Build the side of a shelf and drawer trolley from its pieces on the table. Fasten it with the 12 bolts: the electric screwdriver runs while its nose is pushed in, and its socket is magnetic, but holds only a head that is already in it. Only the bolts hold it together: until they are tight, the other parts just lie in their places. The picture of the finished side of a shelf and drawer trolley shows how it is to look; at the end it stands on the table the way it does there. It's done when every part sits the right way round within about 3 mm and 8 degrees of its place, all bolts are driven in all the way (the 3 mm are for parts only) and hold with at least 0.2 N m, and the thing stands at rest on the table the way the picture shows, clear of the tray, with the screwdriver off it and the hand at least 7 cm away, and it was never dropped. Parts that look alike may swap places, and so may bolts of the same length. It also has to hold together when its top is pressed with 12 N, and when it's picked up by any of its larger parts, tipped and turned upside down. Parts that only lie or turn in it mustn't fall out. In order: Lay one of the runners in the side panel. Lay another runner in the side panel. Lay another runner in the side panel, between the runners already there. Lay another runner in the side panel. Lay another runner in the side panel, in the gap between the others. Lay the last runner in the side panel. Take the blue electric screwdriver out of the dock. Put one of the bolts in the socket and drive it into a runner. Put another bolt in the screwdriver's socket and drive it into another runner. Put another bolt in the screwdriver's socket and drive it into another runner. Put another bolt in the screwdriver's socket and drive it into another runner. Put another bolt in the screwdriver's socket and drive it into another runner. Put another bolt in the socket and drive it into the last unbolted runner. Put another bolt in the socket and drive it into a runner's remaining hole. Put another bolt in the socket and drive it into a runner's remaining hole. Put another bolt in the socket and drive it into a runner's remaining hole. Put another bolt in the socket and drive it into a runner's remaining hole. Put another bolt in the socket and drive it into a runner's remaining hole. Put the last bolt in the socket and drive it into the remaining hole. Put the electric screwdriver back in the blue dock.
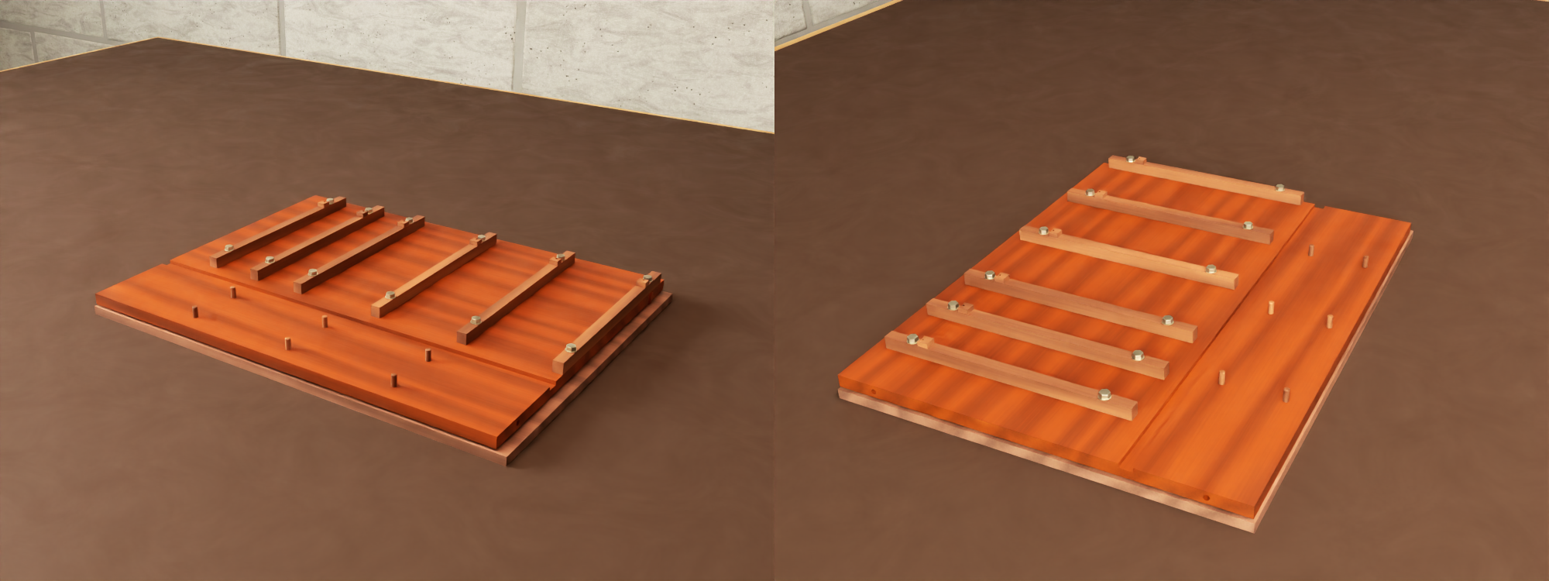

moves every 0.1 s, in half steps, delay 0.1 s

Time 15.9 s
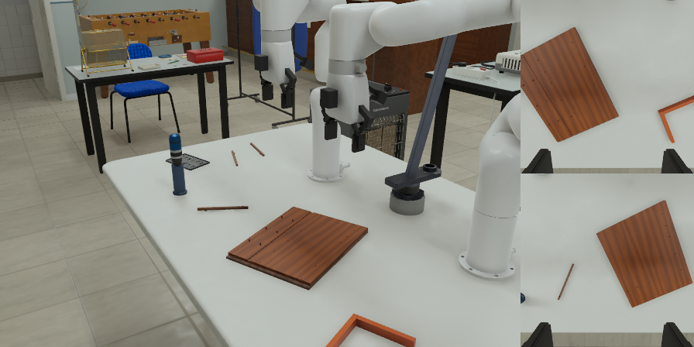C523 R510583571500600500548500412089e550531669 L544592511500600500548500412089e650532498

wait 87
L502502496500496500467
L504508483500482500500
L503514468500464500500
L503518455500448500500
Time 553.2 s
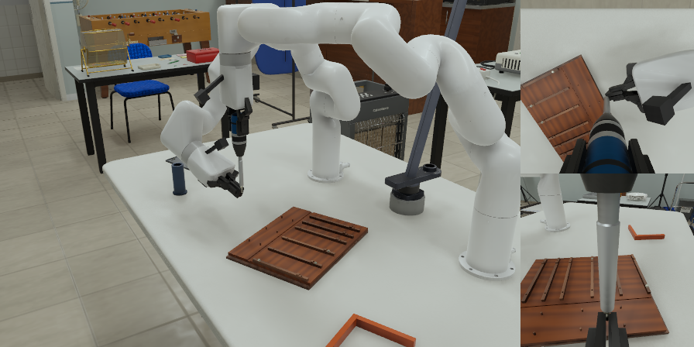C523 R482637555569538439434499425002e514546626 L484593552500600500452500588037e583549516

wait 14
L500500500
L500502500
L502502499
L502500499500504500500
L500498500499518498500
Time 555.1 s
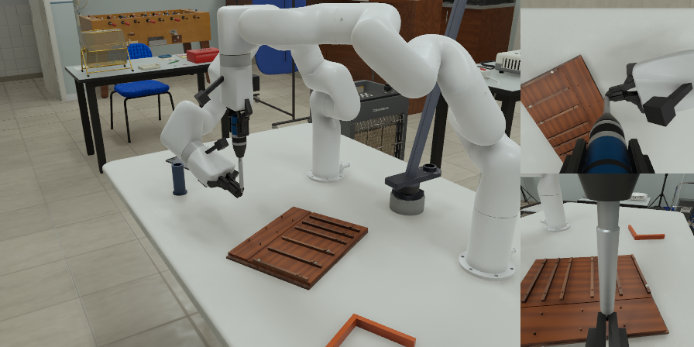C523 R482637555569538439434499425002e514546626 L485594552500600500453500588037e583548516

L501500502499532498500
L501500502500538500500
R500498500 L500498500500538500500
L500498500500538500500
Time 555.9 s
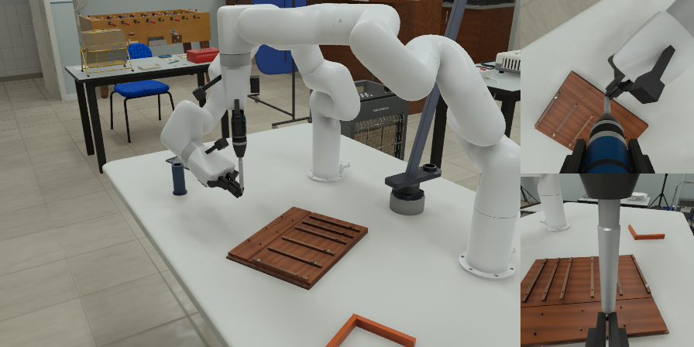C523 R482637555569538439434499425002e514546626 L485594552500600499503501600037e582549515

L500500500500538500500
L500500500500538500500
L499500498500538500500
L500500500500538500500
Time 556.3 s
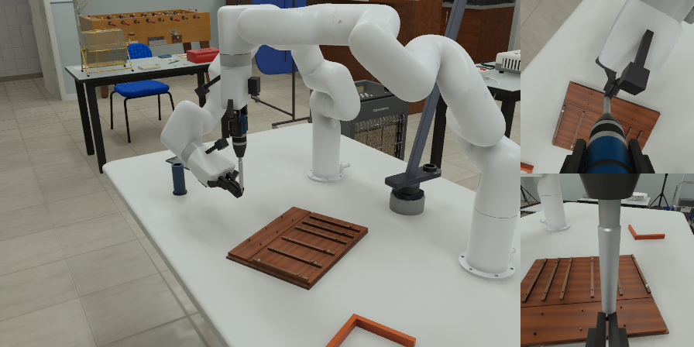C523 R482637555569538439434499425002e514546626 L485594552500600499531500595037e582549514

L500498500500538500500
L500498500500538500500
L500500500500532500500
L500500500500520500500
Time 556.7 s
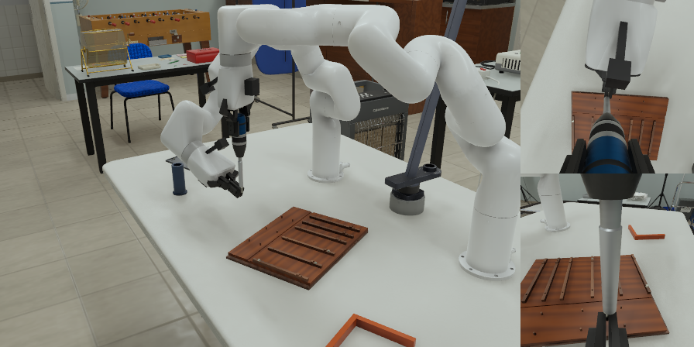C523 R482637555569538439434499425002e514546626 L485594552500600500556500583037e582549514

hold
hold
hold
Le506496513
hold
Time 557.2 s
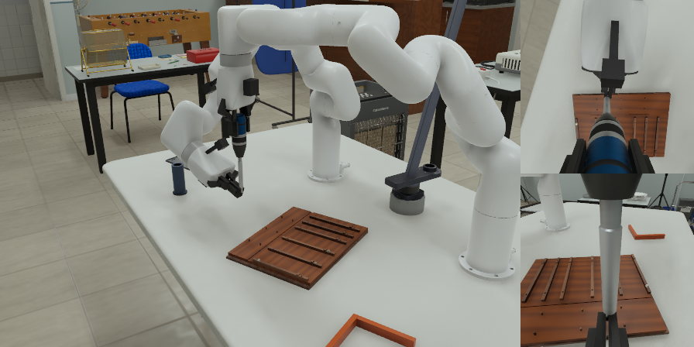C523 R482637555569538439434499425002e514546626 L485594552500600500561500579037e582549513

hold
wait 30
L500498500
L500496500
L500494500
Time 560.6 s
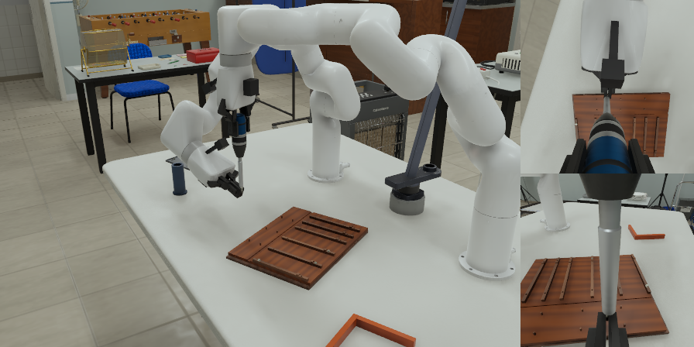C523 R482637555569538439434499425002e514546626 L485594552500600500561500580037e582549515

L500494500
L503494500
hold
hold
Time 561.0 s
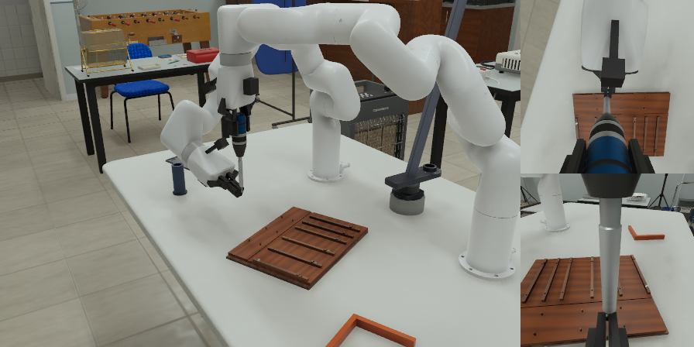C523 R482637555569538439434499425002e514546626 L485593552500600499561500580037e583549515

hold
hold
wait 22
L499496498503500500500
hold
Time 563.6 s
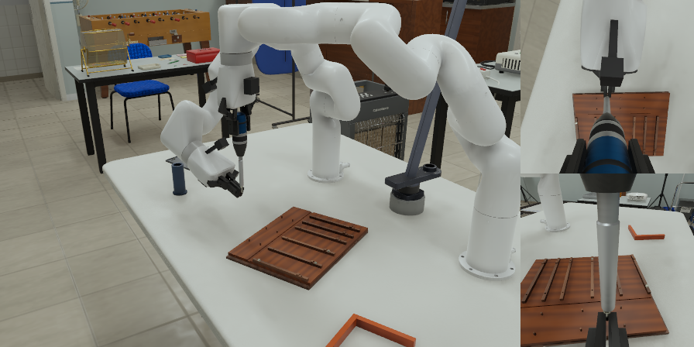C523 R482637555569538439434499425002e514546626 L485593552500600500561500579037e583548515

L500498497
hold
hold
hold
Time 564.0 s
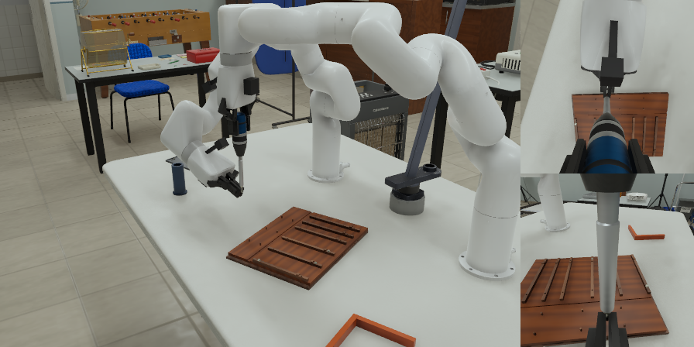C523 R482637555569538439434499425002e514546626 L485593552500600501561500579037e583548515

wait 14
L498496501499500498500
hold
hold
hold
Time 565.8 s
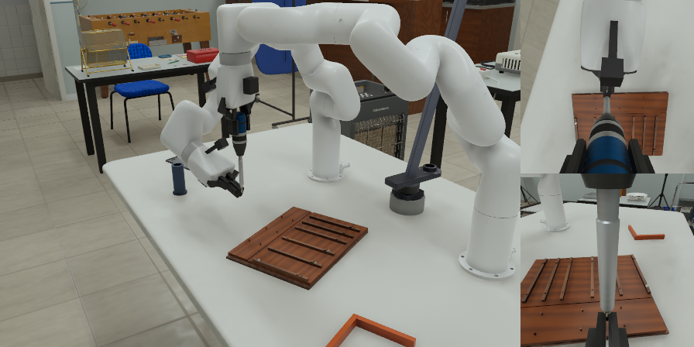C523 R482637555569538439434499425002e514546626 L485593552501600500561499579037e582549515

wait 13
L500500500
L500502500
L502504499
hold
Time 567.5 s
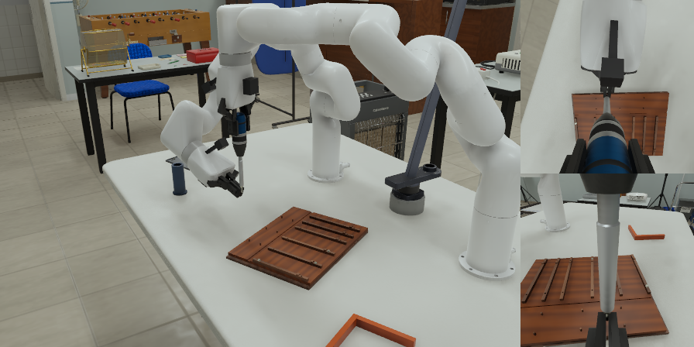C523 R482637555569538439434499425002e514546626 L485593552501600500561500579037e582549515

L500500500500504500500
L500500500500516500500
L500500500500530500500
L500500500500538500500
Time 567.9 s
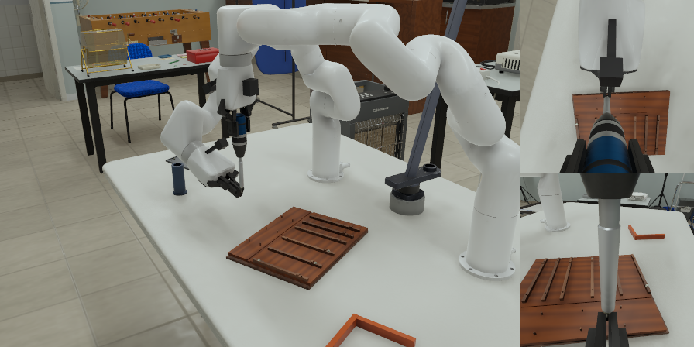C523 R482637555569538439434499425002e514546626 L485594552501600500565500576037e582549515

L500500500500538500500
L500500500502538499500
L500500500502538499500
L500500500500538500500
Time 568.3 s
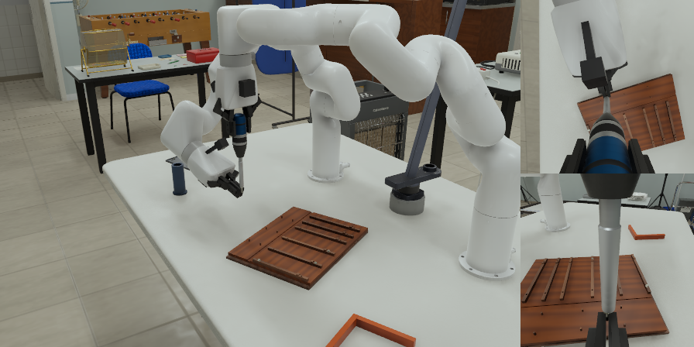C523 R482637555569538439434499425002e514546626 L485594552501600500583499555037e582549514

L501500502500538500500
L500500500500538500500
L500500500500538500500
L500500500500538500500
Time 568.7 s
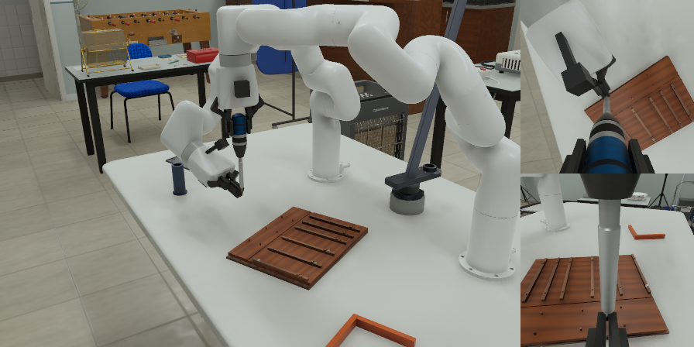C523 R482637555569538439434499425002e514546626 L485594552501600500596499529037e582549514

L500500500500538500500
L500500500500538500500
L500500500500538500500
L500500500500538500500
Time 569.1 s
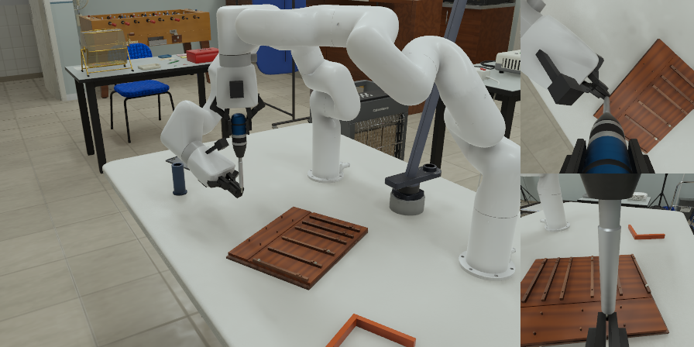C523 R482637555569538439434499425002e514546626 L485594552500600500600500501037e581549513

L500500500500534500500
L502500499500520500500
hold
hold
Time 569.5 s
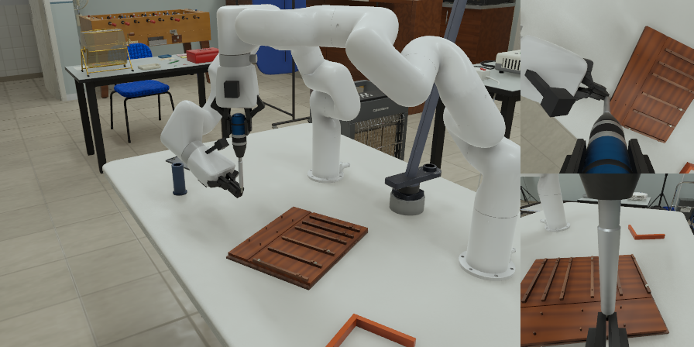C523 R482637555569538439434499425002e514546626 L485594552500600500597500478037e581549512

hold
Le501500513
Le501500513
Le501500510
Le499500508
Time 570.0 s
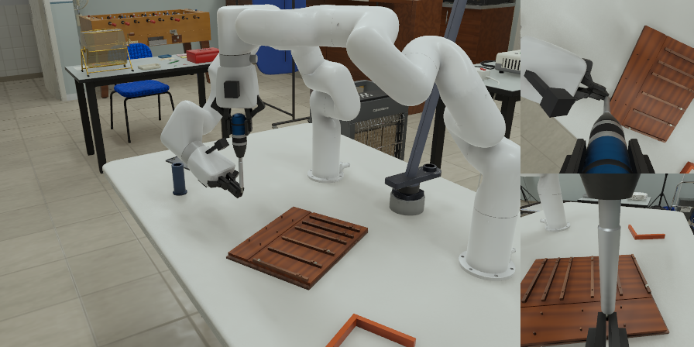C523 R482637555569538439434499425002e514546626 L485594552500600500597500478037e581549513

Le499500508
Le499500508
Le499500508
Le499500508
Le499500508
Le499500508
Le499500508
Le499500508
Le499500508
Le499500508
Le499500508
Le499500508
Le499500508
Le499500508
Le499500508
Le499500508
L500498500
L500496500
L499492498
L497492500499500498500
L497492500500500497500
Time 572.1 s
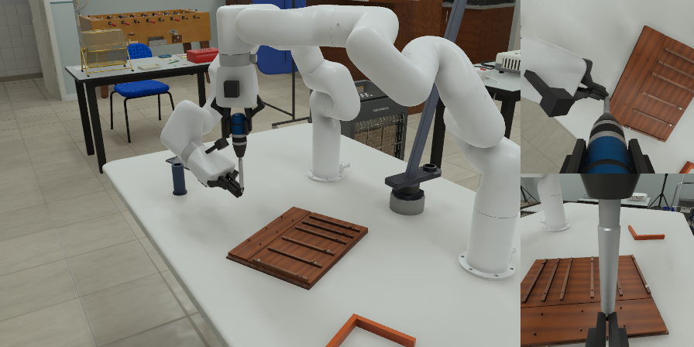C523 R482637555569538439434499425002e514546626 L485593552501600500598499478037e581550513

L498496501
hold
hold
hold
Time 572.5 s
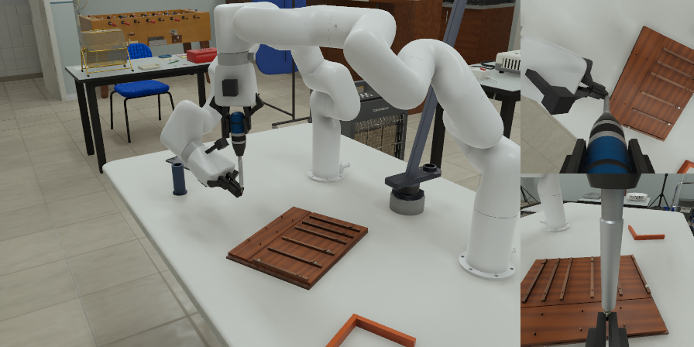C523 R482637555569538439434499425002e514546626 L484593552502600500598498478037e579551514

Le502500509
hold
hold
hold
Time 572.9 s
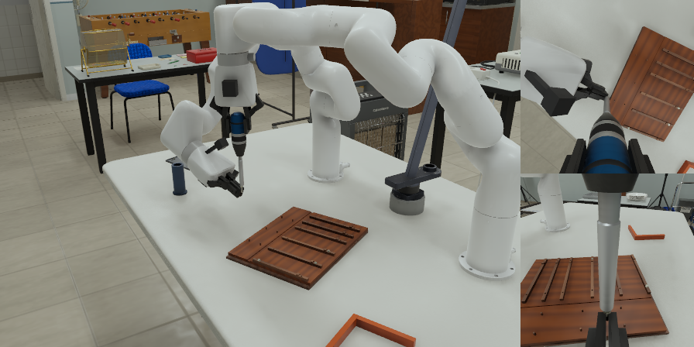C523 R482637555569538439434499425002e514546626 L484593552502600500597498478037e580551515

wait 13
L500500500
L500502500
L500502500
L502502499
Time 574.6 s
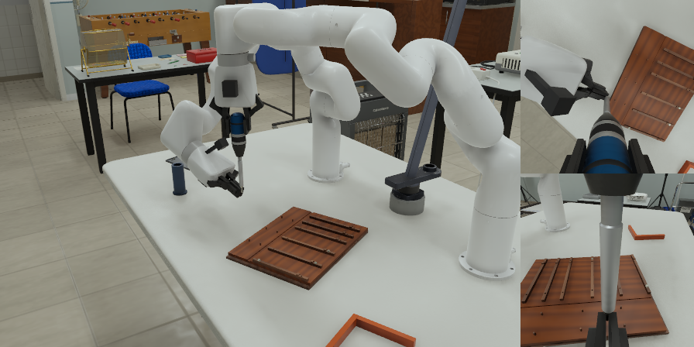C523 R482637555569538439434499425002e514546626 L484593552502600500598498478037e580551514

L502500499500488500500
L500498500500472500500
L500498500500462500500
L500498500500462500500
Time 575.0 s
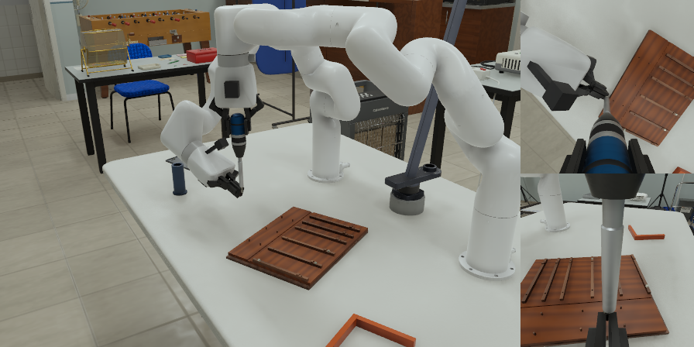C523 R482637555569538439434499425002e514546626 L484594552502600501600498491037e580551514

L502498499500460500500
L502498499500462500500
L500498500500462500500
L500498500500462500500
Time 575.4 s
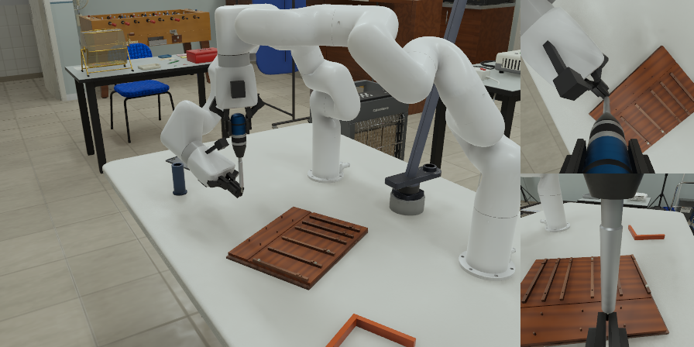C523 R482637555569538439434499425002e514546626 L484594552502600501597498524037e581550515

L500498500500462500500
L503498500500462500500
L502498499500462500500
L500498500500462500500
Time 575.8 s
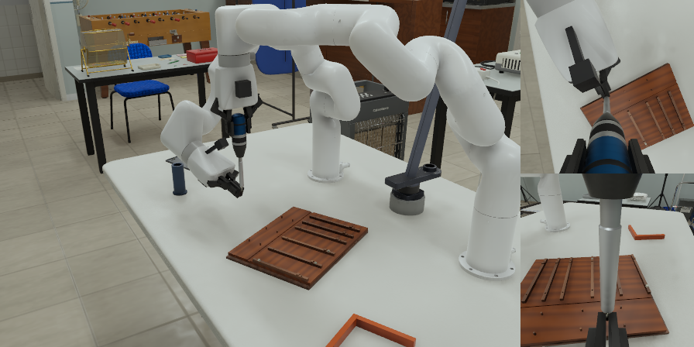C523 R482637555569538439434499425002e514546626 L485594552501600501587498550037e582549515

L500500500500462500500
L500498500500462500500
L502498499500462500500
L502498499500464500500
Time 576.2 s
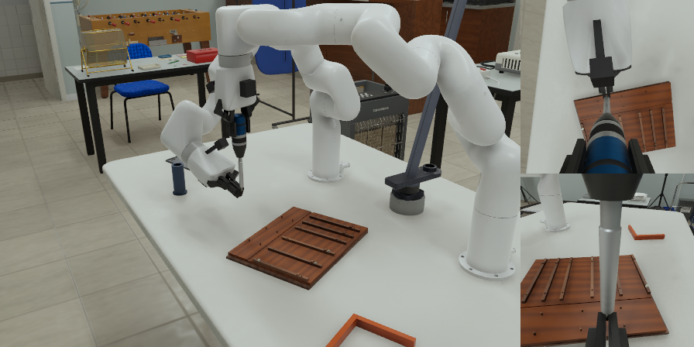C523 R482637555569538439434499425002e514546626 L485594552501600502572498570037e583549515

L501498502500474500500
L500498500
hold
hold
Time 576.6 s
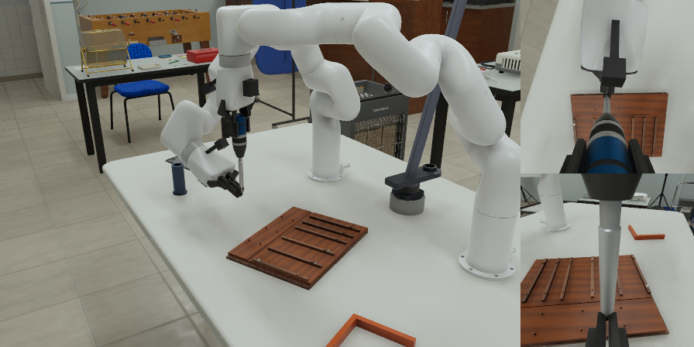C523 R482637555569538439434499425002e514546626 L485594552501600502560498580037e583548516

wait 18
L500498500499498498500
L502498499499486498500
L503502500500472500500
L502500499500462500500
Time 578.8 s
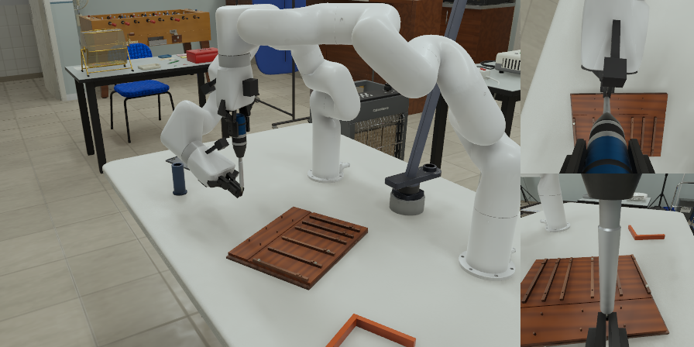C523 R482637555569538439434499425002e514546626 L485594552501600502555498584037e584548516

L500500500499462498500
L501500502499460498500
L503500500500462500500
L503500500500462500500
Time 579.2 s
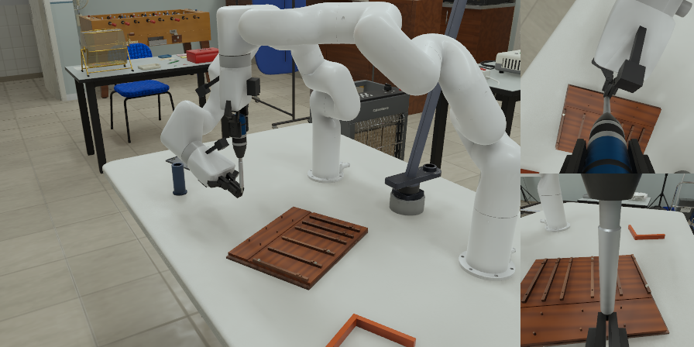C523 R482637555569538439434499425002e514546626 L485594552500600502528498596037e584547517

L500500500500462500500
L501500502499462498500
L503500500500462500500
L503500500500462500500
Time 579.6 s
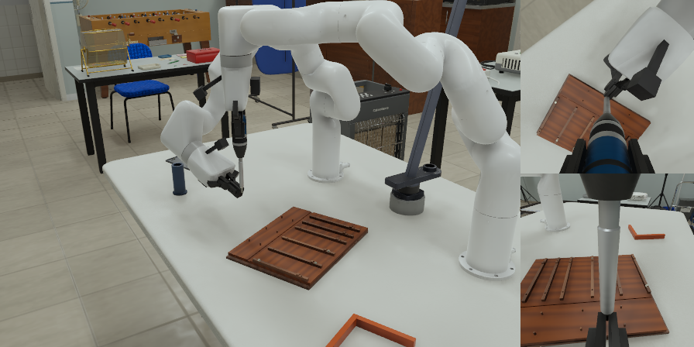C523 R482637555569538439434499425002e514546626 L485594552500600502504498600037e585547517

L501498502499462498500
L501500502499462498500
L500500500500462500500
L500496500502462499500
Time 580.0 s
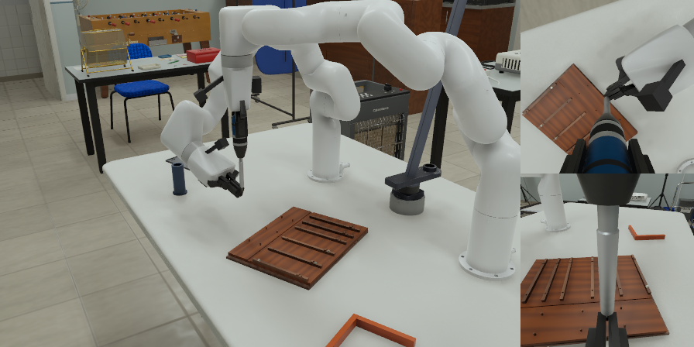C523 R482637555569538439434499425002e514546626 L485594552499600501472499596037e586546518

L501498502502464499500
L501498502500478500500
hold
hold
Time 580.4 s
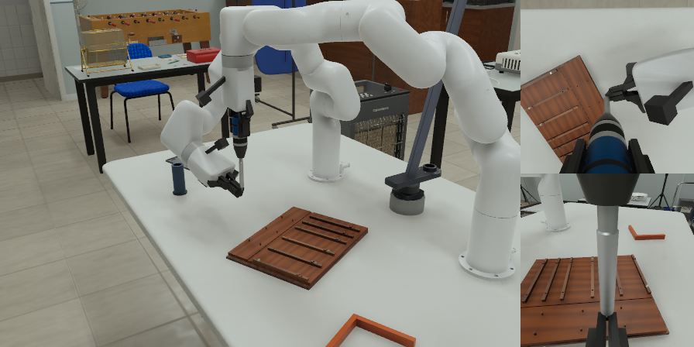C523 R482637555569538439434499425002e514546626 L485594552499600501453499588037e586546518

hold
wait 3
L501498502502498499500
hold
hold
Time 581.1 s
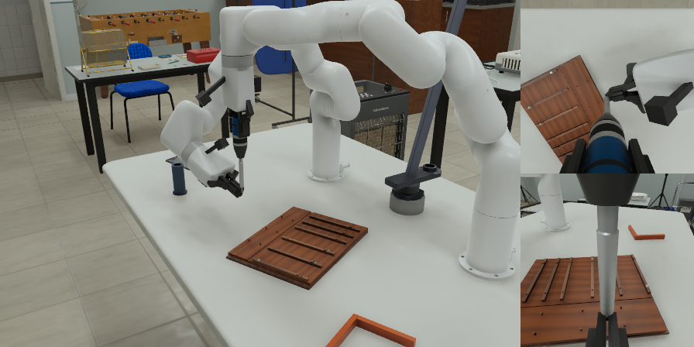C523 R482637555569538439434499425002e514546626 L485594552499600501452499588037e586546518

hold
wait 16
R500502500500502500514
R500502500500502500504
R500500500
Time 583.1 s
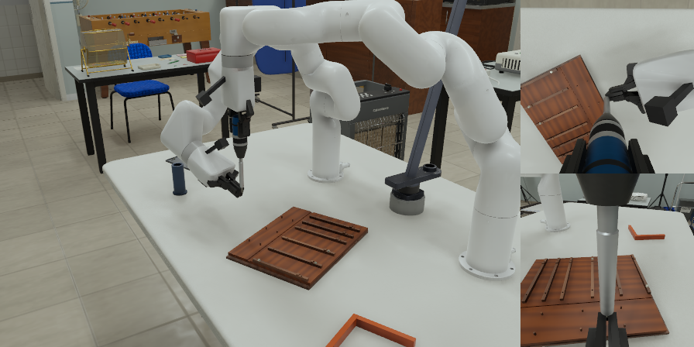C523 R482637555569538439434499425002e514546626 L485594552499600501452499588037e586546518

L499496496
hold
hold
hold
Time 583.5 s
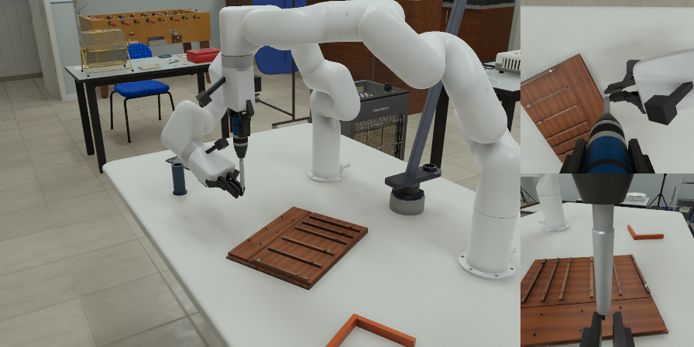C523 R482637555569538438434499425010e514546626 L485594552500600502452498588037e586546518

L500498500498500501500
hold
hold
hold
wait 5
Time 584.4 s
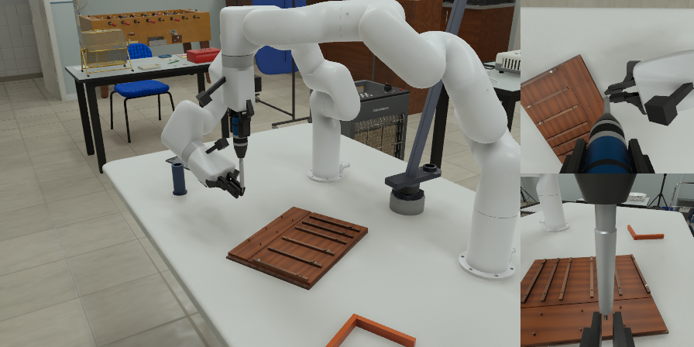C523 R482637555569538438434499425010e514546626 L485594552499600501452499588037e586546518

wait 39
R498500501
R485492513
R468484531502500499500
R459476550516508494500
R464474561532516485500e510488515 L502498499
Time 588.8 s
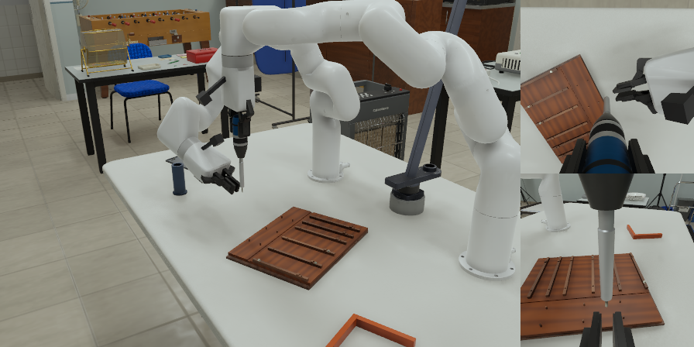C523 R478635559569539439433501426010e513546627 L485594552499600501452499588037e586546518

R469474565542524479500 L519500494
R480480563548528476500 L541506486
R485482559553530475500 L567510479500500500500
R481480557551532476500 L585516476
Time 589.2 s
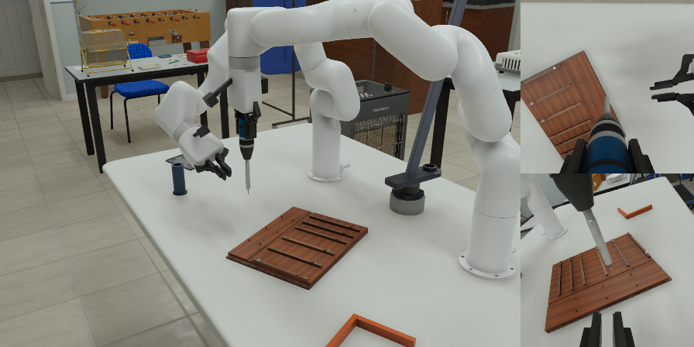C523 R472630572564548440424534445010e516543631 L491595550499600501452499588037e591542517

R485482556548534476500 L597518473
R485478559548536476500 L601516472
R485478559547538477500 L601516470499500498500
R485480559547540477500 L605520471
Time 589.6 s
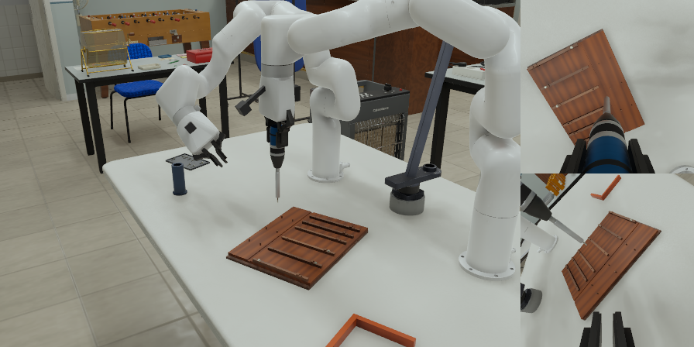C523 R469626585559558443423561482010e522538636 L511599545499600501452499588037e612532513

R481480557545542479500 L605522471
R482484558544542477500 L602524471
R479484558542544479500 L601524472
R478486560542546479500 L595526475
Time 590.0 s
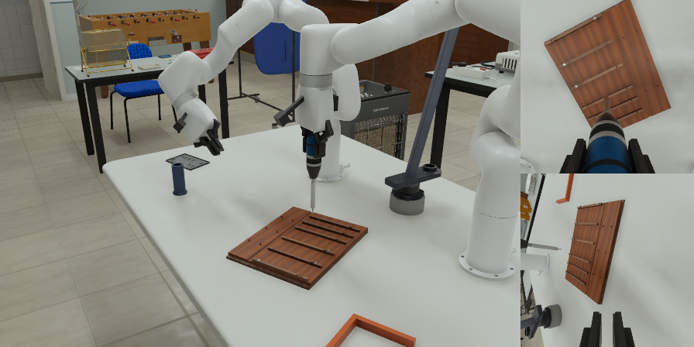C523 R465622597552567446436572527010e527535641 L534605538499600500452499588037e634529510

R479486558541548480500 L576534478e570510483
R483488560539550481500 L561548481
R485492559538550483500 L535548488
R485500559538550483500 L509536498
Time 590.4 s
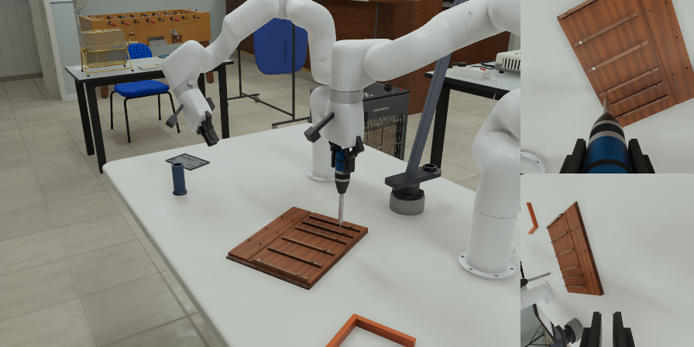C523 R460620612542576450469564570010e533532646 L549615533500600500452500588037e651532507

R485502559535552482500 L498518501
R480502563534556484500
R482504561532556485500
R485506559531556486500
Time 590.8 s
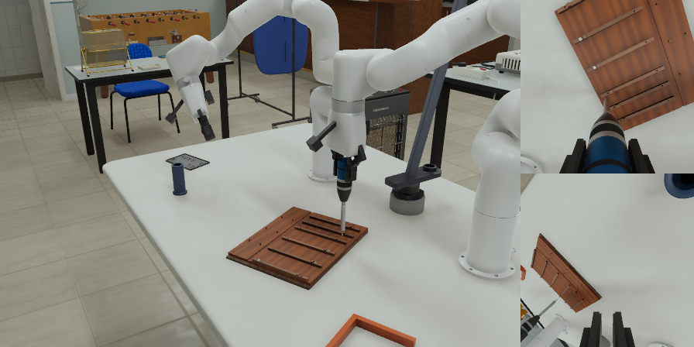C523 R457620623535582454503548588010e535531649 L549618534500600500452500588037e650531507

R485508561529558485500
R483510560528558486500
R485514559526560487500
R485512556523560490500
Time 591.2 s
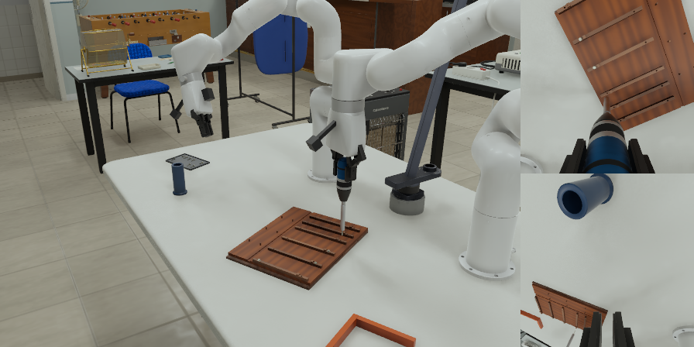C523 R454622636525588459545526585010e538531652 L549618534500600500452500588037e650531507

R486518557523562490500
R485524559520562490500
R485526559519562491500
R482528558517562493500
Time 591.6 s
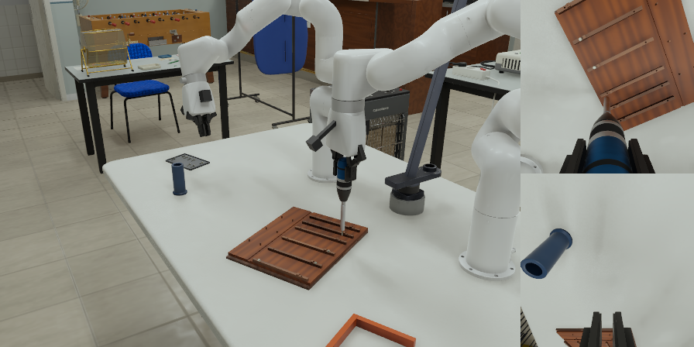C523 R451627650514593465584508554010e540530655 L549618534500600500452500588037e650531507

R481526557514562495500
R479526558514564495500
R479526558512564495500
R484528557510564496500
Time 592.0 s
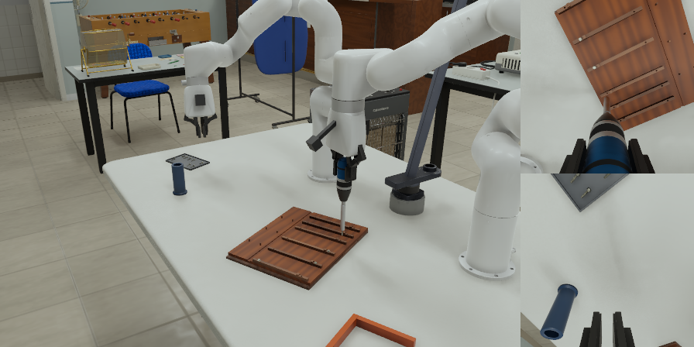C523 R447633662503595470599500511010e539530655 L549618534500600500452500588037e650531507

R482528561509566498500
R482528558507564499500
R482528558504564499500
R481528557503564500500
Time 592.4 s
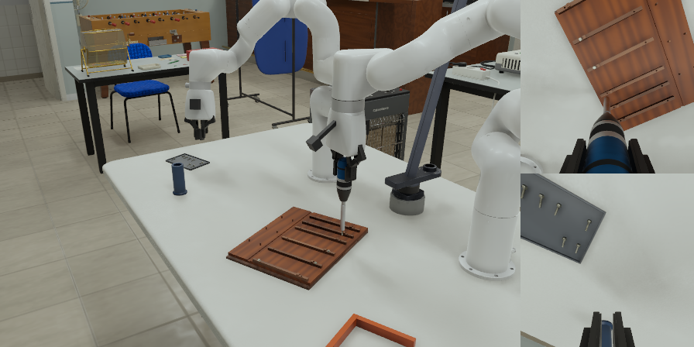C523 R444638673494597476595499469010e537531654 L549618534500600500452500588037e650531507

R484540551501556502500e465510478
R491560548500546503500
R495576539501530502500
R497582532501514502500
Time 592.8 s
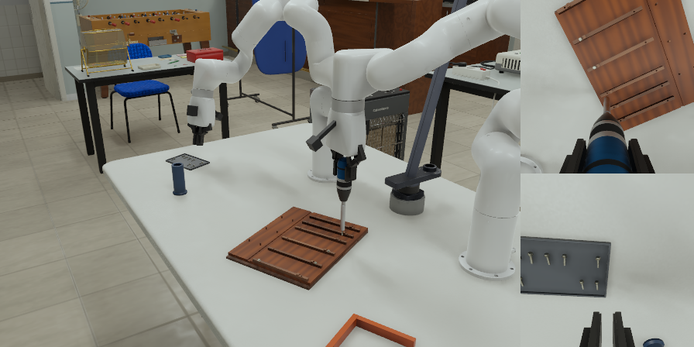C523 R441648684484597480576499435010e529533650 L549618534500600500452500588037e650531507

R496570517
R499554511
R497526503
hold
